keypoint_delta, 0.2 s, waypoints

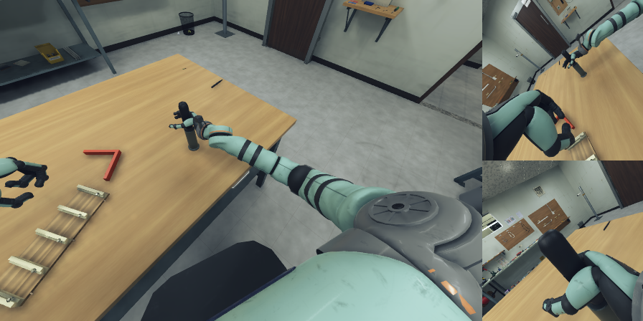R -214 435 465, -99 15 -1, 1 12 99, 52, tips 13 8 104, 20 74 106, 5 71 105. L -378 328 134, 0 100 0, -17 0 -99, 4, tips 14 -28 91, 15 -52 91, 5 -36 62. Base. Head -26 48. Camera 580, 5 82 57, 100 -6 0

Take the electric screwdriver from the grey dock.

R495500500499501504500500495t500500500i500496500m500500500 L500500500501500505500500496t500500500i500500500m500500500 B500500500 E500500
